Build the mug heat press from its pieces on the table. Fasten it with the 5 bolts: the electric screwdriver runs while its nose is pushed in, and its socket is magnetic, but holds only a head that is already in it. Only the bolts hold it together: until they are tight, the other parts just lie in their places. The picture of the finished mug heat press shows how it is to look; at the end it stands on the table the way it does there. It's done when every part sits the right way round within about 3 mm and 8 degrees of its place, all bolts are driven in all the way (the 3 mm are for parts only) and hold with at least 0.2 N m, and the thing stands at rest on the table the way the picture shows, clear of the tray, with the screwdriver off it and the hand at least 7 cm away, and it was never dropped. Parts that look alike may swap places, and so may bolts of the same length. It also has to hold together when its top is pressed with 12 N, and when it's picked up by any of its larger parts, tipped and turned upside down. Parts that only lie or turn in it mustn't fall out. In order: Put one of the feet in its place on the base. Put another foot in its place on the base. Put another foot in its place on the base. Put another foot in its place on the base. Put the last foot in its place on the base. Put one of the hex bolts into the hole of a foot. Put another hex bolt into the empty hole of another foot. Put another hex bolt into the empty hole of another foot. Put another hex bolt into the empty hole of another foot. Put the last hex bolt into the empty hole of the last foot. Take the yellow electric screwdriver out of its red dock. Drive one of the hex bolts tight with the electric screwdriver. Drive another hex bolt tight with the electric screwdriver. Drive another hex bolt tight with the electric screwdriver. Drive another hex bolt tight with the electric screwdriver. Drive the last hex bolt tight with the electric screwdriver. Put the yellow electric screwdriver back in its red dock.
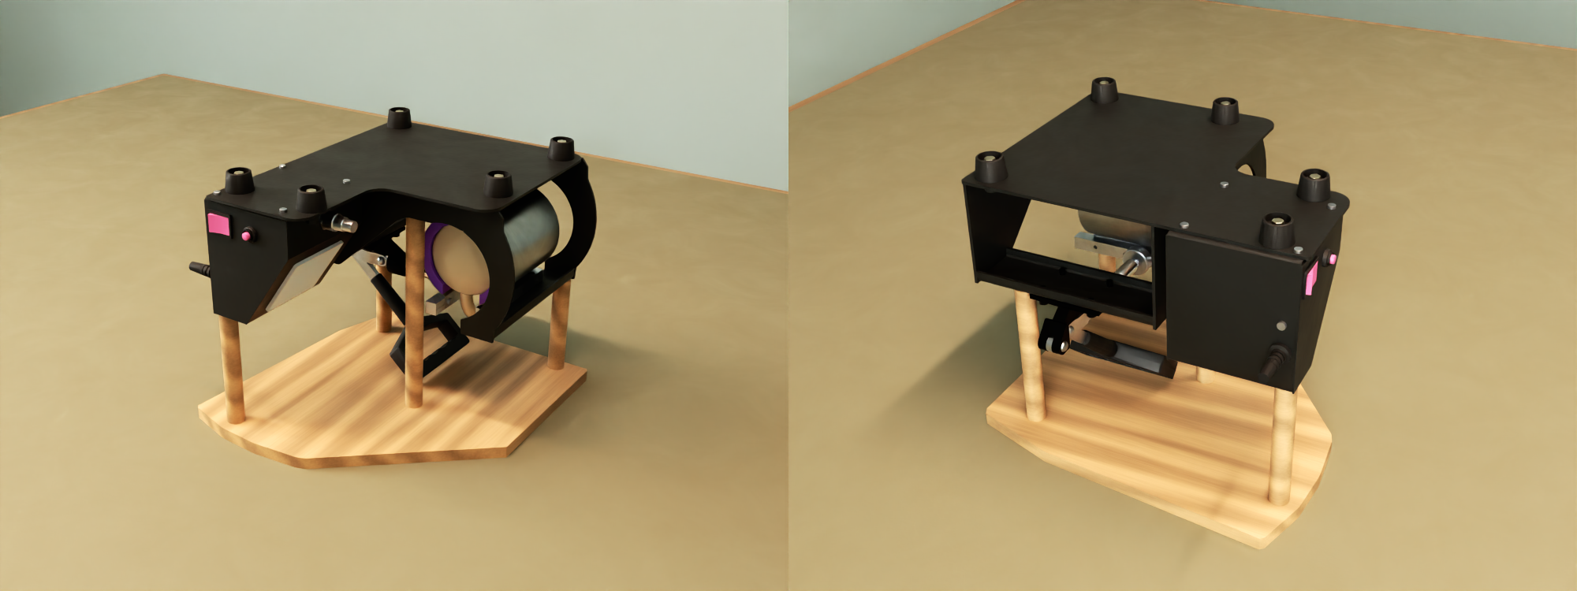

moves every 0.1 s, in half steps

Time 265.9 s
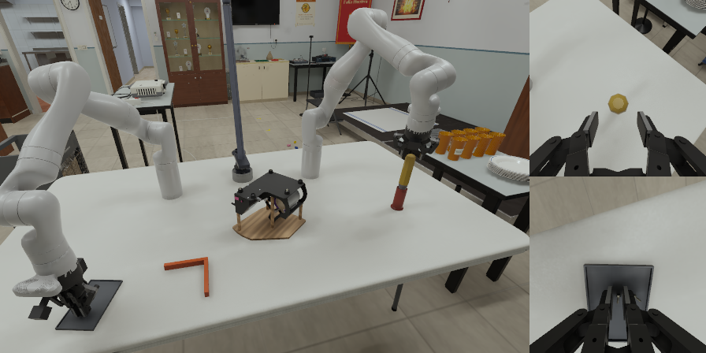C529 R377658362500600500400500501013e372530424 L625603475525587543587500450055e579501507

R502508501
R502506501
R500504500498500499487
hold
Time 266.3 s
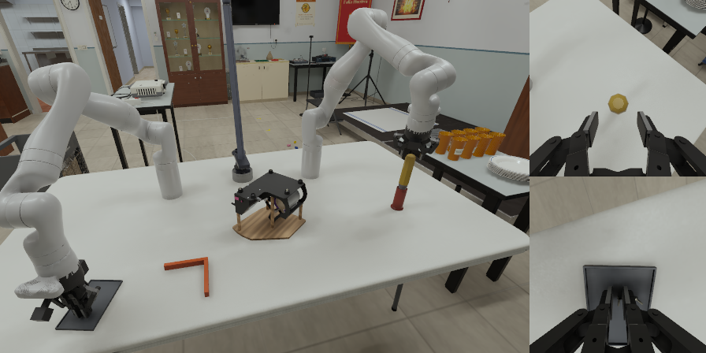C529 R378660362500600500400500500013e372531424 L625603475525587543587500450055e579501507

hold
hold
hold
hold
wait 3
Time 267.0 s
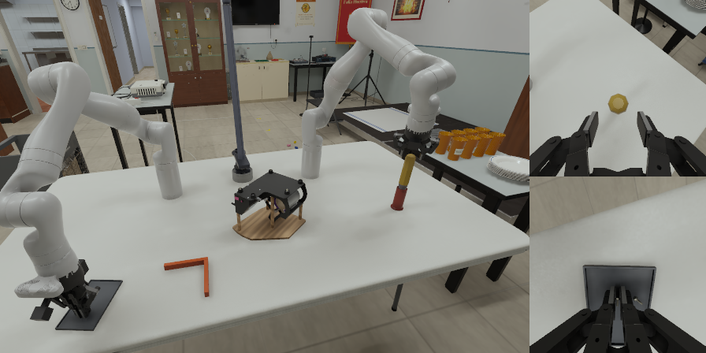C529 R378660362500600499400500501006e372530424 L625603475525587543587500450055e579501507

Re520498497
hold
hold
hold
R500502500
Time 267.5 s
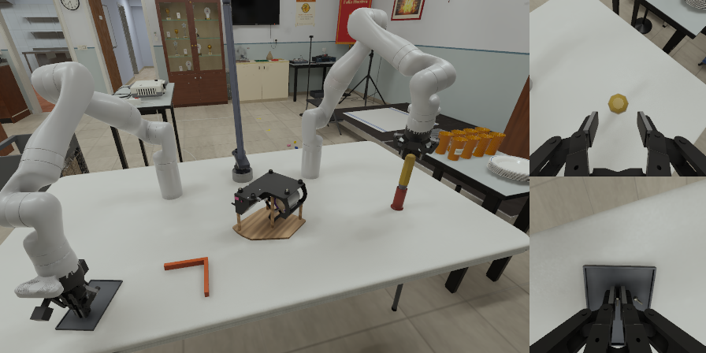C529 R378660362500600500400500500006e374530424 L625603475525587543587500450055e579501507

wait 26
R500498500
R500490500
R500474500
R500456500
R502446505500494494500
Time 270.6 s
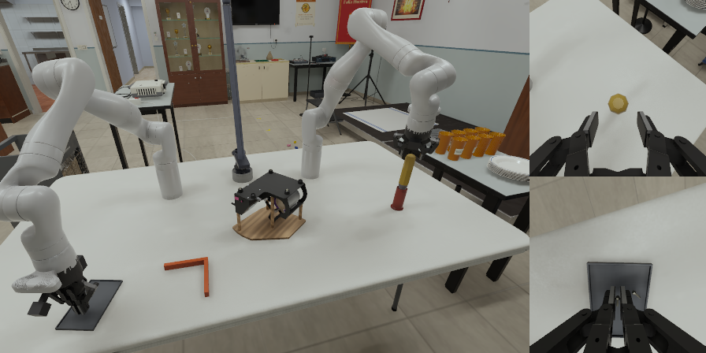C529 R378655362500600499400500500006e374527426 L625603475525587543587500450055e579501507

R509438512500484487500
R512430519499478480500
R518424528496474475500
R519422537497472473500
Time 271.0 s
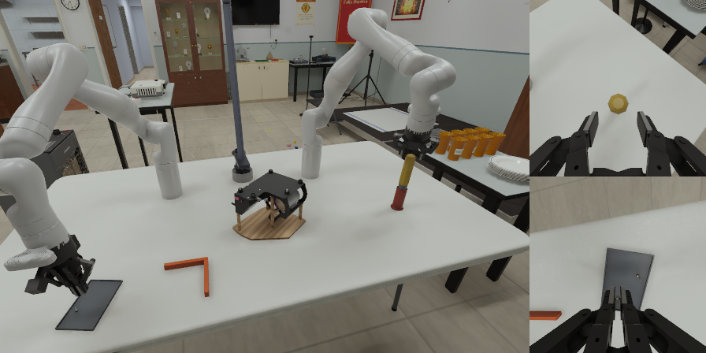C529 R380641366512599499402512486006e366520434 L625603475525587544587500450055e579501507

R522420540497472473500
R527420544499470474500
R530420545499470474500
R532418546498470471500
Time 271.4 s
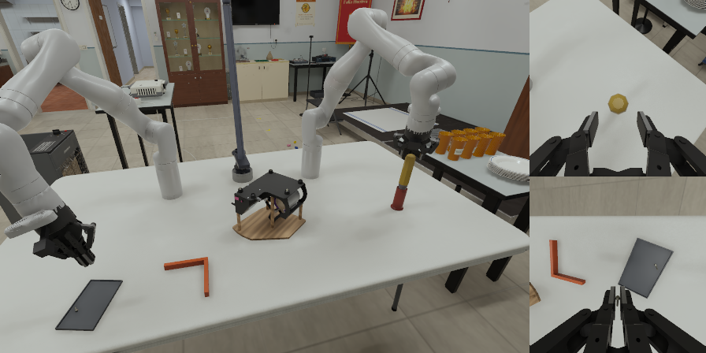C529 R386624375530595501411528465006e358513446 L625603475525587544587500450055e579501507

R530418545498472471500
R530422547499472474500
R533426548499470474500e466496530
R540428549498470471500
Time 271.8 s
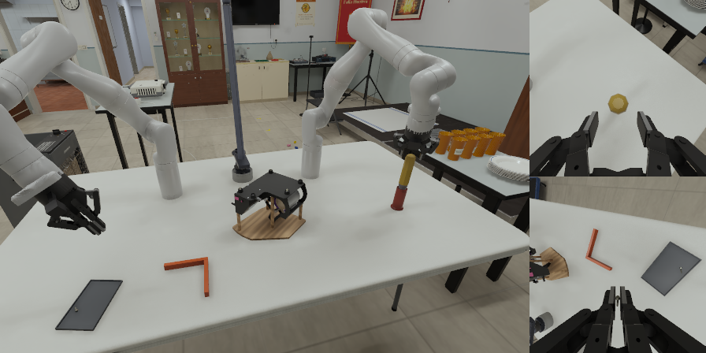C529 R393607385546589507426542447006e351510454 L625603475525587544587500450055e579501507

R545432546498470471500
R554438550500470472500
R560442552499470474500
R564450553499470474500
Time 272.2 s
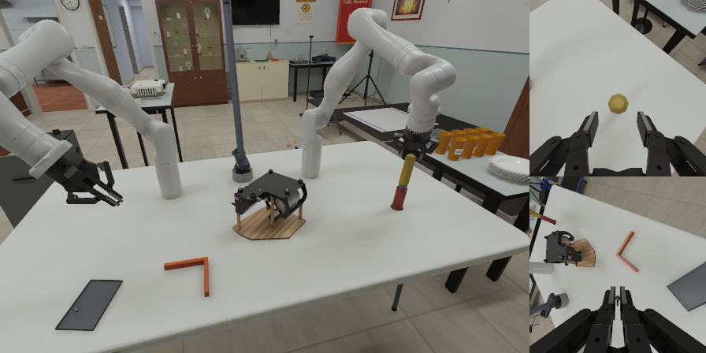C529 R403594395559579516448552432006e347509458 L625603475525587544587500450055e579501507

R571458551499470474500
R573470550499470474500
R576478549498470471500
R580488550498470471500
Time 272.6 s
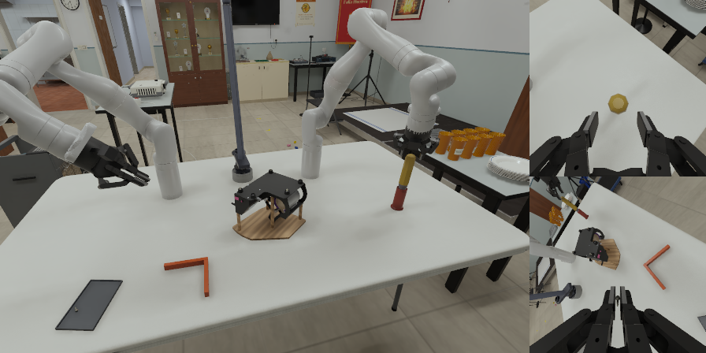C529 R418587406568567528475558423006e346511457 L625603475525587544587500450055e579501507

R582494549497472473500
R585502546499472474500
R585506542496472475500
R587512542496470475500
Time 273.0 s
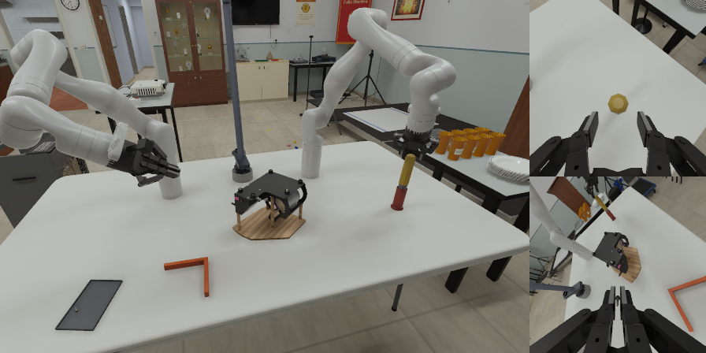C529 R436587416572555542503559419006e346517449 L625603475525587544587500450055e579501507

R587514540496472475500
R586516538497472473500
R586518538497472473500
R586518540496472475500
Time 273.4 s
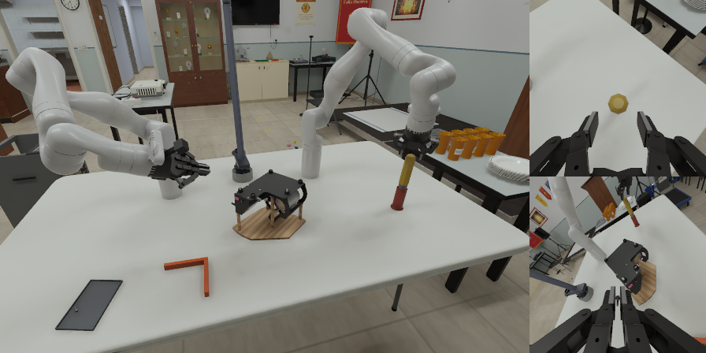C529 R455590424571543557531553421006e350527435 L625603475525587544587500450055e579501507

R584518539496472475500
R582518538496472475500
R584518539496472475500
R586518538496472475500
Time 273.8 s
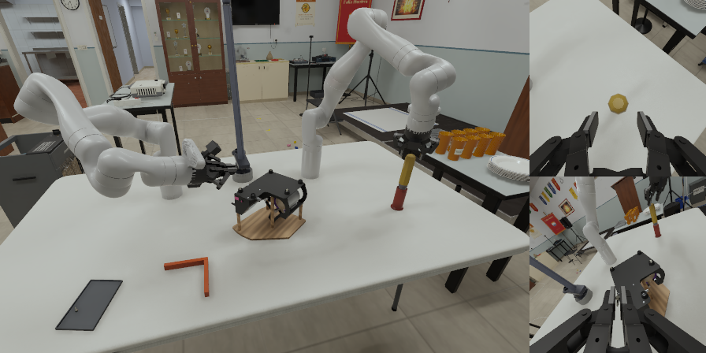C529 R472594433564532570556543429006e361541420 L625603475525587543587500450055e579501507

R587518540496472475500
R589518541498472476500
R590518539499472474500
R589520541497472473500
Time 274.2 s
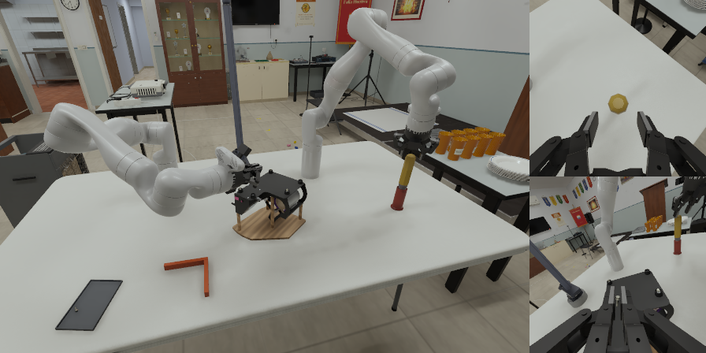C529 R491597441553523582576530443006e381556409 L625603475525587543587500450055e579501507

R587522540496472475500
R589520543496472475500
R589522541496472475500
R586524540496474475500
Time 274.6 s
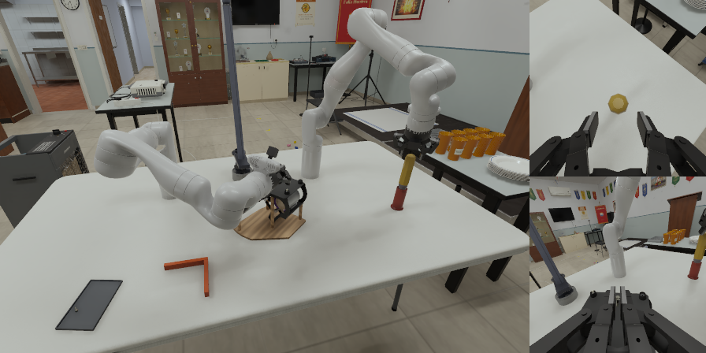C529 R510602450538516591591513460006e408571406 L625603475525587543587500450055e579501507

R580524538497474478500
R565528532498478482500
R549532524498484487500
R528530512499492491500
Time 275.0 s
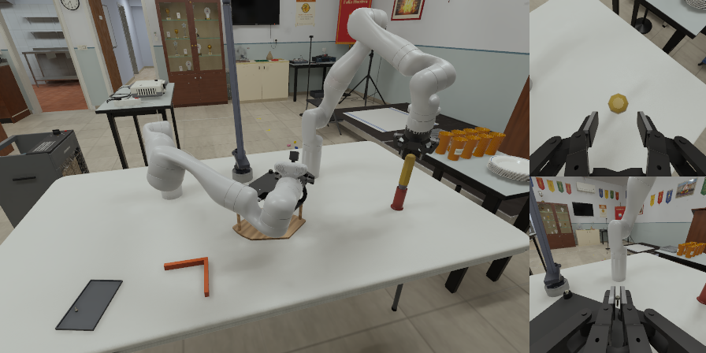C529 R523608456525514596597499475006e433583411 L625603475525587543587500450055e579501507

R513522505
R504512499
hold
hold
